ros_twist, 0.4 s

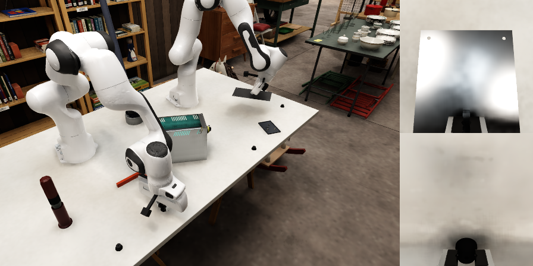R 608 -288 22, -1 0 -100, -97 -26 1, 18. L 400 574 124, -42 -20 -88, -44 90 0, 6. Camera 1175 -675 847, -57 58 -58, 72 70 0

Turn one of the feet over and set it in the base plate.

right_twist: {linear: {x: 0.000, y: 0.000, z: 0.000}, angular: {x: 0.00, y: 0.00, z: 0.00}}
right_gripper: {position: 0.015}
left_twist: {linear: {x: 0.048, y: -0.198, z: 0.082}, angular: {x: 0.00, y: 0.00, z: 0.18}}
left_gripper: {position: 0.000}
